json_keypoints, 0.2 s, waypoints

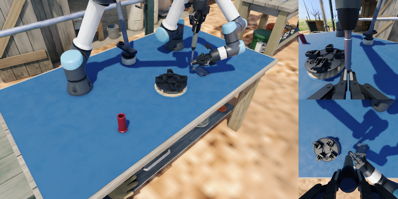R 418 183 332, 2 -1 -100, 0 100 -1, 35. L 431 199 106, -60 -71 -37, -77 64 0, 3. Camera 1108 -781 788, -57 50 -65, 66 75 0
{"right": {"points": [415.7, 184.0, 452.0, 417.5, 155.2, 332.3, 417.5, 209.8, 331.7]}, "left": {"points": [502.4, 284.5, 149.4, 421.7, 206.4, 105.5, 439.6, 191.5, 105.5]}}

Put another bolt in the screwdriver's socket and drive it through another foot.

{"right": {"points": [415.7, 182.7, 449.4, 417.3, 159.2, 329.6, 417.4, 204.6, 329.3]}, "left": {"points": [502.5, 283.9, 148.5, 421.9, 205.7, 104.6, 439.4, 191.0, 104.6]}}
